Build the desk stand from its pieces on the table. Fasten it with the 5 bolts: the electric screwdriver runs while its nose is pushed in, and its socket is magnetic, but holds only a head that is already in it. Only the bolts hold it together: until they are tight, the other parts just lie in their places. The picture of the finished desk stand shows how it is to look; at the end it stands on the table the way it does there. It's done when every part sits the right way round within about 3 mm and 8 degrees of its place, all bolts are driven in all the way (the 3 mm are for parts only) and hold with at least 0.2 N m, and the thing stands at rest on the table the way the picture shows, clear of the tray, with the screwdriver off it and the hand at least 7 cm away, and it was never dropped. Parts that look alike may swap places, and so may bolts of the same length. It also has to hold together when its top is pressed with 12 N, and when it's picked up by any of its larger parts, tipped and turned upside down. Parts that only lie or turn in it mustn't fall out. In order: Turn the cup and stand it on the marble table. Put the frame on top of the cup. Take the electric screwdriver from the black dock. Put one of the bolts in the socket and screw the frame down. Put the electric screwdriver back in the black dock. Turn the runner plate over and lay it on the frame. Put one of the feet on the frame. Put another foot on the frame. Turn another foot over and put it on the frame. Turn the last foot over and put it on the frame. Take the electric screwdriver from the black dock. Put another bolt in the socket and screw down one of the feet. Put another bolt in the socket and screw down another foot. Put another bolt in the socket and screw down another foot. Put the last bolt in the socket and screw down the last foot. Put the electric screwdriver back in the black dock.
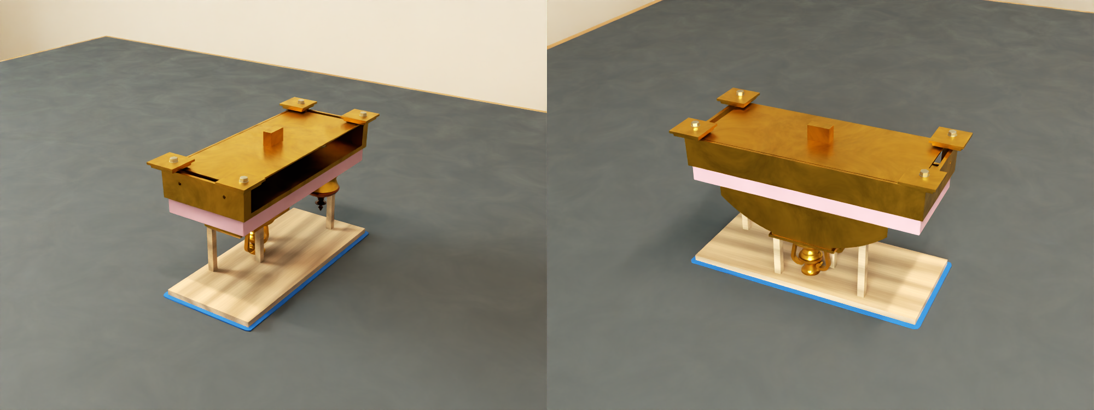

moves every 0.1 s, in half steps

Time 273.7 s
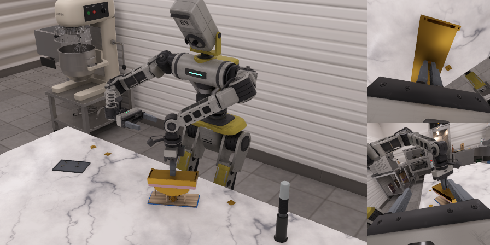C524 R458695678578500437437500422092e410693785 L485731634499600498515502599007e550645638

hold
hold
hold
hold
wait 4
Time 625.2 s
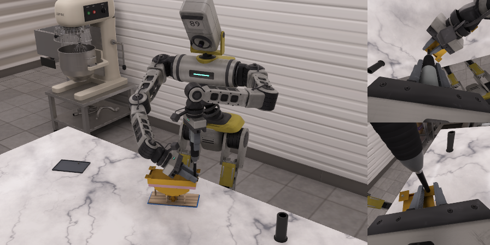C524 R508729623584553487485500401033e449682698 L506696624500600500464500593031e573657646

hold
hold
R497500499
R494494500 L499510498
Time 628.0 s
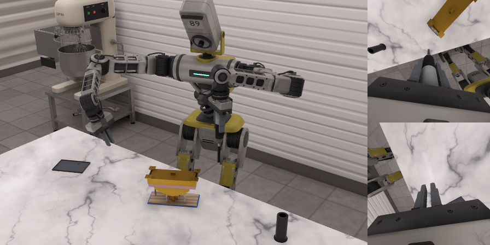C524 R415720683530595512432530433011e400651747 L529684636500600500464500593031e598646652

R407508563512516523500
R410520560512516525500
R415536556512516525500
R419552552510518524500e497508519
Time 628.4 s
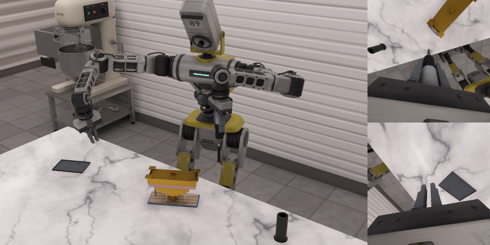C524 R395725696515597517420522445011e398652756 L529684636500600500464500593031e598646652

R423564550508516525500
R428566546506516526500e495528515
R432566545506516526500
R437562541505516524500
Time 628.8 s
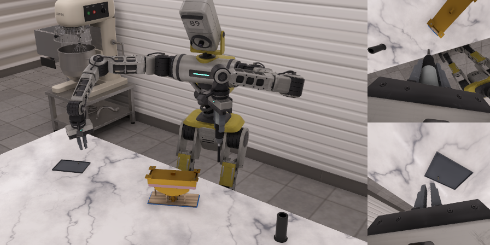C524 R379739707499598522410509456011e397656759 L529684636499600500464500593031e598646652

R443556536504512520500
R464544523502508514500e500526500
R484532509
R496518501
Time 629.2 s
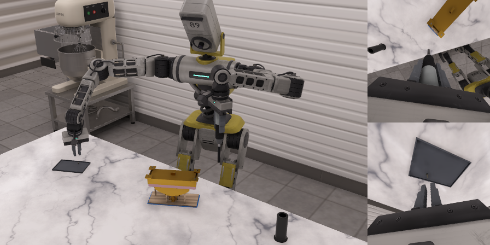C524 R371749712491597524407500463011e397661759 L529684636500600500464500593031e598648652

R499510498
hold
hold
R500500500
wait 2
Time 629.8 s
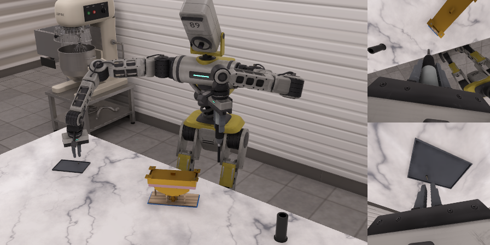C524 R371750712491597524407500463011e397662758 L529684636500600500464500593031e598647652

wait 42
R500502500500502500500
R500512500500504500500
R502522499500506500500
R500530500500508500500
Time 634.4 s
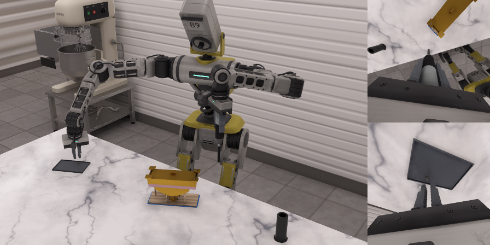C524 R371752712491597524407500464011e397663757 L529684636500600500464500593031e598647652

R498534501500506500500
R499526503500504500500
R501516502
R501510502
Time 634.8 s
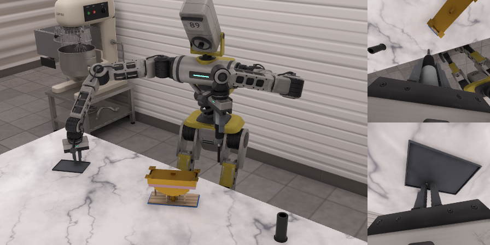C524 R371758712492597525405500468011e398665755 L529684636500600500464500593031e598647652

R501506502
R501502502
R501502502500500500497
hold
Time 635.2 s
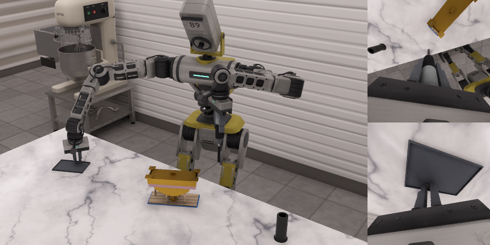C524 R371759712492597525405500468005e398666754 L529684636500600500464500593031e598647652

R498504501501500502497
hold
R500502500
R499498496
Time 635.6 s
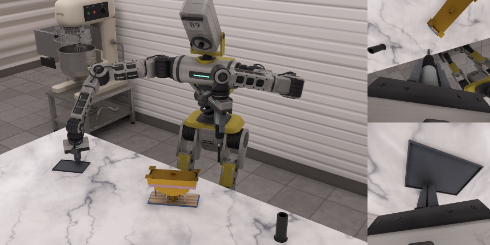C524 R371759712491596525405500468002e398666754 L529684636500600500464500593031e598647652

R496494491
R495496487500500500505
R496500489
R497504493
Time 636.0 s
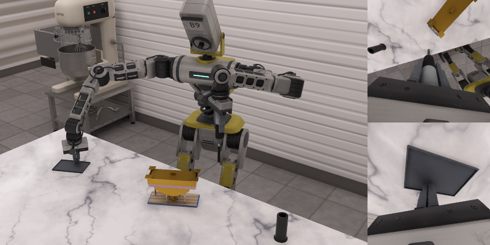C524 R370758710492596525405500468002e398666752 L529684636500600500464500593031e598647652

R499504496
hold
R500502500500500500514
R500502500500500500508
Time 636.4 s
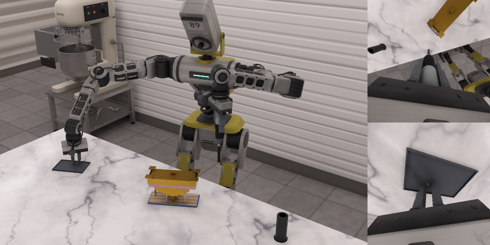C524 R370759710492596525405500468016e398666751 L529684636500600500464500593031e598647652

hold
hold
R500502500497500497500
R500502500484500493500
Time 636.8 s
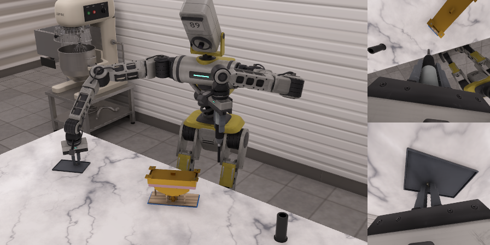C524 R370759709493597523405501468010e398666752 L529684636500600500464500593031e598647652

R501502502473500491500
R501504502468500489500
R501502502470500490500
R500502500483500494500
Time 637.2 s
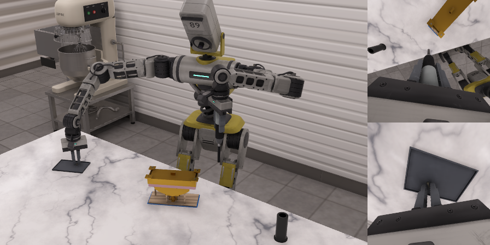C524 R370759710500600501405500468010e397666763 L529684636500600500464500593031e598647652

hold
R500502500
R500502500500500500497
hold
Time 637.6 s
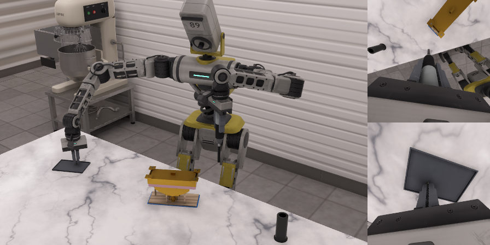C524 R370760709500600500405500468003e397666764 L529684636500600500464500593031e598647652

R501502502500500500497
hold
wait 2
R500502500
R500502500500500500505
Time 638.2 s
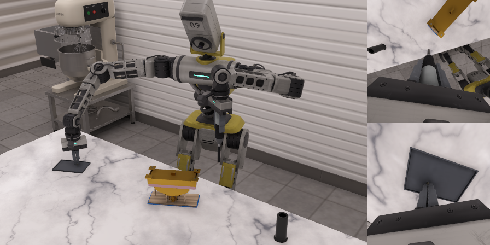C524 R370760709500600500405500468002e397666764 L529684636500600500464500593031e598647652

hold
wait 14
R500496500
R500484500
R506468498501498497500
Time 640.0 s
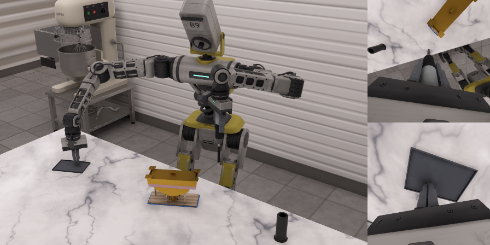C524 R370758710500600500405500468002e397666765 L529684636500600500464500593031e598647652

R522454491499494492500
R545450482497486482500 L496498501
R572460471494476468500 L484496509
R593470463490468459500 L468496517
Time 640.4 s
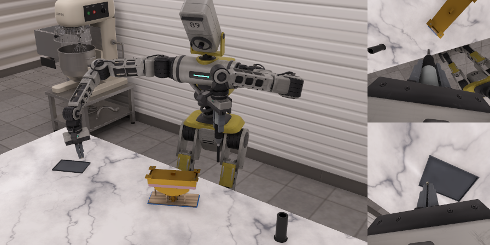C524 R380749706514599498410512458002e397664767 L528684637500600500464500593031e596647651

R599476458487466456500e500500474 L448494527
R599476456485466457500 L432492536
R599474458482466455500 L421490545
R600472460480468456500 L416492549
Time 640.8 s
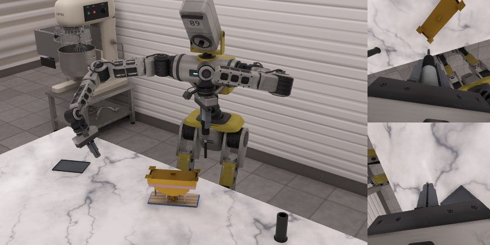C524 R401743697545589496431532435002e397665762 L514683644500600500464500593031e585644649

R599468458476470456500 L412490548
R598470459472472457500 L411490547
R596470459470476458500 L411490547
R595470462469478456500e505524470 L414492548
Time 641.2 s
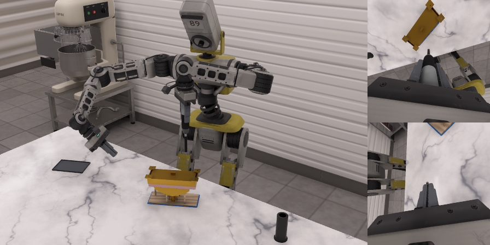C524 R423736687572569492458534416002e398670756 L495681654500600500464500593031e565641649

R595470462468478457500 L414492548
R597468461466480458500 L415492545
R597468461464484458500 L415488545
R591470464465488460500 L418490544
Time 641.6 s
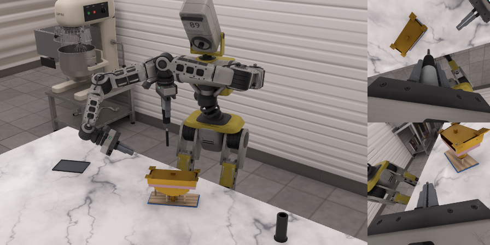C524 R444730679591540491481521404002e400677749 L476679665500600500464500593031e546639654

R581470465468490463500 L426492541
R566474471473494470500e517532472 L441496535500500500500
R546482480480496478500 L461504522
R530490488486498486500 L478510511
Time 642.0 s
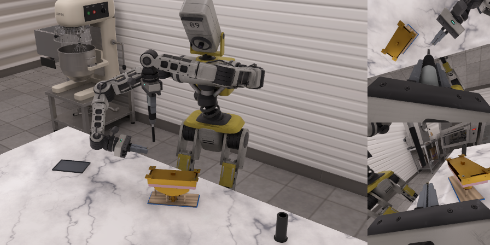C524 R458724673598517490489504401002e404684744 L463679672500600500464500593031e533638662

R519494493493500492500 L491512504
R510496498497500497500 L498510501
R504498500
L500500500
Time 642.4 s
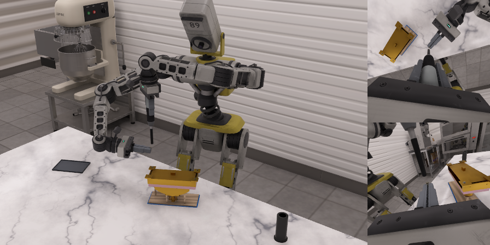C524 R461723672599513490490500401002e405686743 L462681672500600500464500593031e532639662

R500500500500500500500
hold
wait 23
L497504499
L492510497
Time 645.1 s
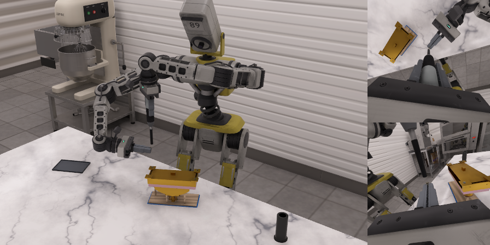C524 R461723672599513490490500401002e405686743 L461682672500600500464500593031e532640662

L490512497
L494510500
R500498500 L496506501
L498504501
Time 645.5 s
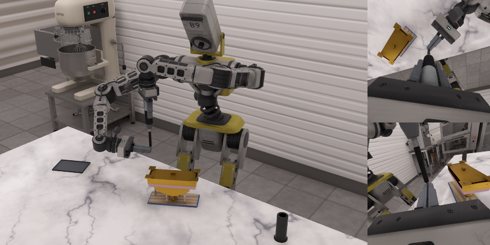C524 R461723672599513490490500401002e405686743 L460684672500600500464500593031e531641662

L500504500
L500502500
L500502500
L498506501
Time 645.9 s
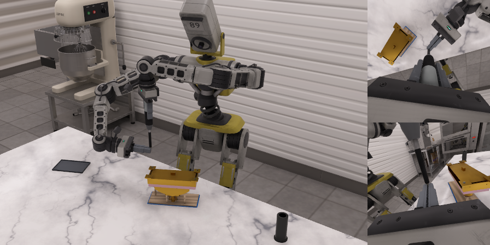C524 R461723672599513490490501401002e405685743 L460685672500600500464500593031e531641662

L498508501
R502496499499500498500 L500510500
L502510499
R502494499 L500510500
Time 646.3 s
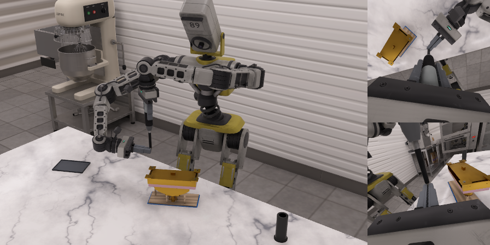C524 R461724672599513490490501401002e405686743 L460686672500600500464500593031e531642662

R500494500499500496500 L500510500
R500494500498500494500 L500512500
R502494499500500494500
R502494499500500494500 L502508499
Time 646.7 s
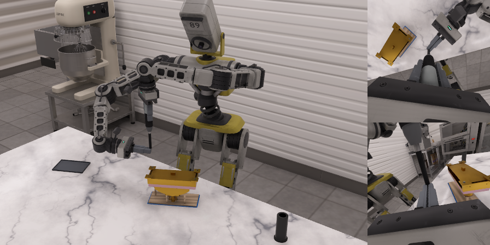C524 R461724672599511489489500401002e405686743 L460687672500600500464500593031e531642662

hold
hold
R503496501499498498505 L500502500
L500496500
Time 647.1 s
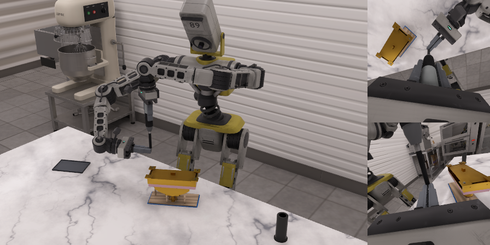C524 R461723672599510490490500401002e405687743 L460687672500600500464500593031e531642662

R500496500 L500496500
hold
L499502498
hold
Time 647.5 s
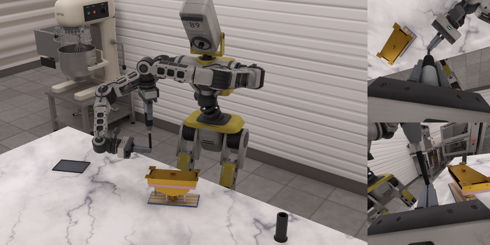C524 R461723672599509490490500401001e405687742 L460686672500600500464500593031e531642662

L500502500
hold
hold
hold
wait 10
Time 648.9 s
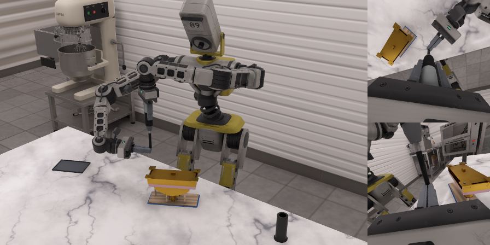C524 R461723672599509490490500401001e405687742 L460686672500600500464500593031e531642662

R500498500499500498515
hold
R501502502
hold
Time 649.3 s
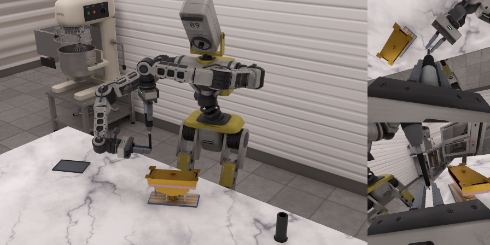C524 R461723672599508490490500401016e405687742 L460687672500600500464500593031e531642662

L500492500
L498480501
L499470503
L501466502
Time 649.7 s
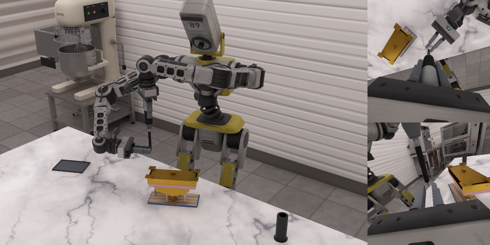C524 R461723672599508490490500401016e405687743 L460684672500600500464500593031e530640663

L500472500
L500484500
hold
hold
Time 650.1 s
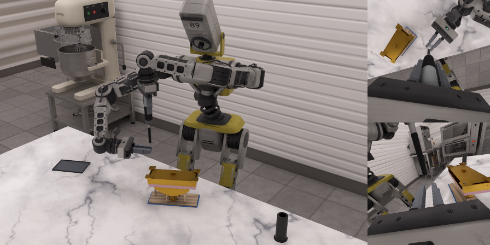C524 R461723672599508490490500401016e405687743 L460680672500600500464500593031e530639664

hold
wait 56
R496500500
R486498502
R479498502
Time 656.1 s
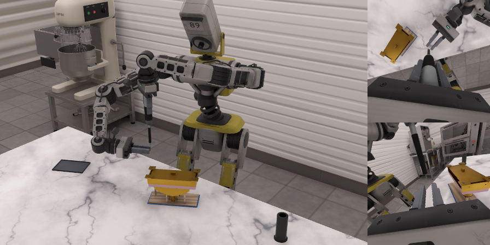C524 R459723672599509490490500401016e405687743 L460680672500600500464500593031e530639663

R486498502
hold
hold
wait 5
R497500503500502500500 L497498503 B500500492
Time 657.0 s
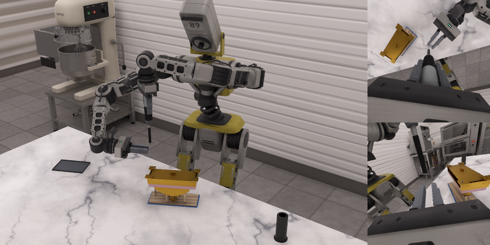C524 R458723672599509490490500401016e405687743 L460680672500600500464500593031e530639663

R487500512500504500500 L487498512500504500500 B500500476
R474500526500510500500 L473498524500510500500 B500500458
R465500536500514500500 L465498536500514500500 B500500445
R468500534500512500500 L469498536498512501500 B500500440
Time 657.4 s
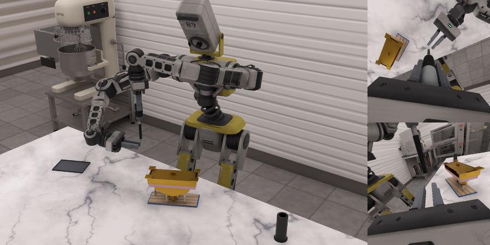C524 R445723685596509473473500404016e403685764 L447680685500600500481500598031e516639668

R481500523500508500500 L482498525498508501500 B500500442
R496498506500502500500 L496498506 B500500452
R508498488500496500500 L507498486500496500500 B500500468
R520500468500490500500e500502457 L520498468500490500500 B500500486
